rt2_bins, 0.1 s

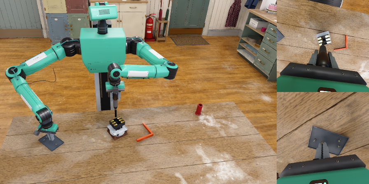R 564 -371 45, -2 4 -100, -32 -95 -4, 3. L 521 50 306, -1 1 -100, 0 100 1, 34. Base. Camera 1636 -33 1166, -80 16 -58, 16 99 5

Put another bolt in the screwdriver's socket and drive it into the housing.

0 129 139 130 142 131 150 255 137 113 130 128 128 128 197 128 128 128
